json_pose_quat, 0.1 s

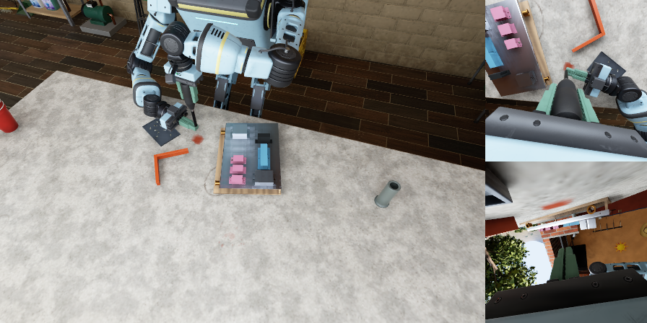R 472 6 82, 18 98 -9, -98 18 0, 2. L 471 16 233, 1 0 -100, -12 -99 0, 37. Base. Camera 1093 458 857, -55 -23 -81, -34 94 -3
{"right": {"position": [0.472, 0.006, 0.082], "rotation": [0.519, -0.473, 0.566, 0.432], "gripper": 0.002}, "left": {"position": [0.471, 0.016, 0.233], "rotation": [0.000, -0.998, 0.061, -0.005], "gripper": 0.037}, "base": [0.000, 0.000, 0.000]}

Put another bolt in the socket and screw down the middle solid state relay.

{"right": {"rotation": [0.520, -0.473, 0.565, 0.432], "gripper": 0.016}, "left": {"position": [0.471, 0.016, 0.234], "rotation": [-0.002, -0.998, 0.062, -0.006], "gripper": 0.027}}
